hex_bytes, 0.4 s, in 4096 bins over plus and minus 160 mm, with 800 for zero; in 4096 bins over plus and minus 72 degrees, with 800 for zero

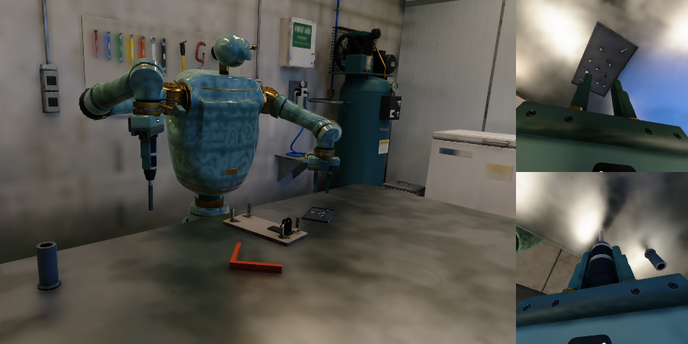R -267 191 951, 1 100 0, -5 0 -100, 33. L 246 348 1362, 0 100 0, 99 0 -12, 32. Base. Camera 447, 1 21 98, 100 -4 0

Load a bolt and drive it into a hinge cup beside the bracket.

800800800800800800FFE8BE8178DA7FB7FF3C4EE4800800800
